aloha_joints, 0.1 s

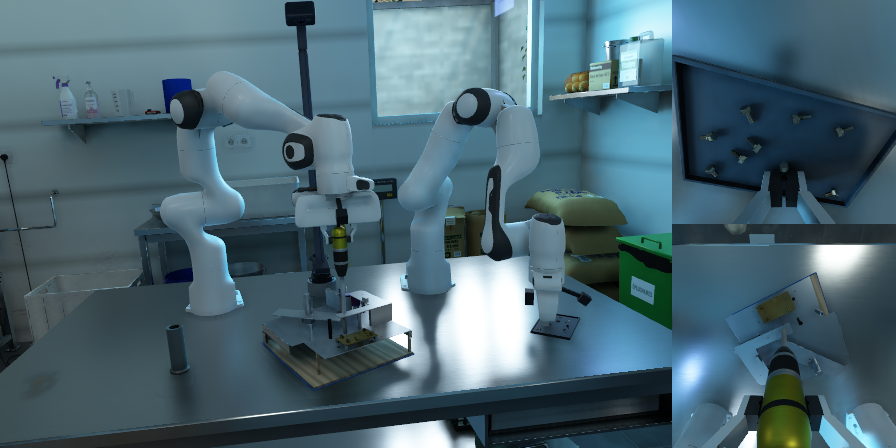R joints 13 8 29 113 -6 59 45, 500 23 306, 2 0 -100, 0 -100 0, 34. L joints -48 25 13 146 -30 11 -123, 438 573 16, 0 0 -100, 90 -44 0, 3. Camera 1630 -83 572, -98 9 -20, 10 99 -6
[-0.842, 0.439, 0.224, 2.541, -0.527, 0.194, -2.142, 0.03, 0.226, 0.146, 0.513, 1.978, -0.099, 1.031, 0.785, 0.43]

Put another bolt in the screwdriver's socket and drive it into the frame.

[-0.842, 0.439, 0.224, 2.541, -0.527, 0.194, -2.141, 0.07, 0.224, 0.151, 0.513, 1.991, -0.096, 1.008, 0.780, 0.31]
